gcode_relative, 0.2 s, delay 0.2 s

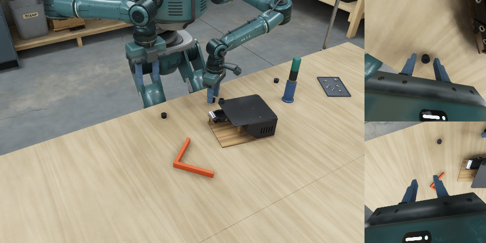R 427 -331 239, -1 0 -100, 1 100 0, 40. L 361 -26 24, 0 0 -100, 49 -87 0, 44. Base. Camera 1262 -699 794, -67 40 -63, 51 86 0

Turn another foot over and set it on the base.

G4 P0
